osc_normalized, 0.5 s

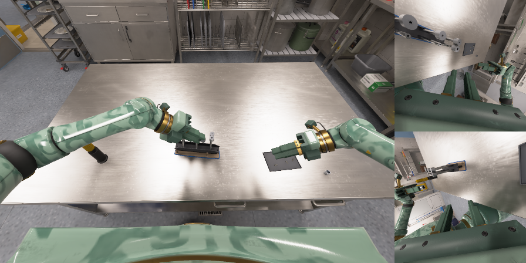R 367 -280 941, -1 82 -57, 0 -57 -82, 36. L 403 -6 984, 1 -78 -63, 1 -63 78, 18. Base. Head 0 55. Camera 117 0 1432, 57 0 -82, 0 -100 0

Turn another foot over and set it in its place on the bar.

[-0.001, -0.693, -0.222, -0.532, 0.000, -0.002, 0.40, 0.142, 0.023, -0.062, 0.562, 0.017, -0.001, 1.00, 0.000, 0.000, 0.000, 0.000, 0.000]
